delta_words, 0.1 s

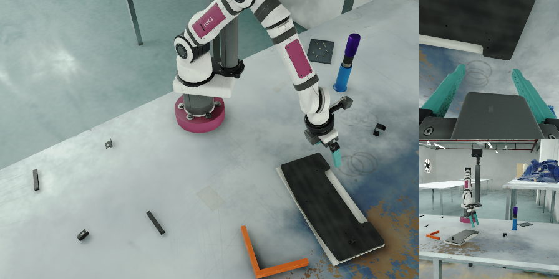R 282 773 603, 32 94 12, -40 2 92, 80. Camera 857, -5 76 65, 100 6 0

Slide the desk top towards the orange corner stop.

R right 1 down 25 away 8 tipaway 1 cw 4 tipleft 1
